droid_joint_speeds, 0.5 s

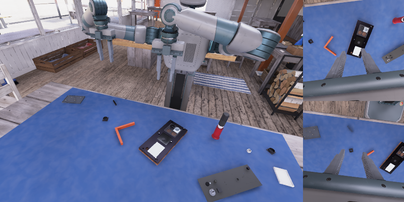R joints 105 76 -74 125 -68 112 -124, 405 -422 399, -1 0 -100, 3 100 0, 55. L joints 104 10 -79 98 -74 102 -87, 517 -45 405, 0 0 -100, -4 100 0, 48. Torso joints 722. Base. Camera 1121 57 726, -77 -20 -61, -29 96 4

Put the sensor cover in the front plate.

[-0.41, 0.00, -0.20, -0.04, -0.48, -0.41, 0.11, 0.57, -0.07, 0.45, -0.19, 0.43, -0.07, -0.19, 0.36, 0.66, -0.001, 0.000, 0.000, 0.000]
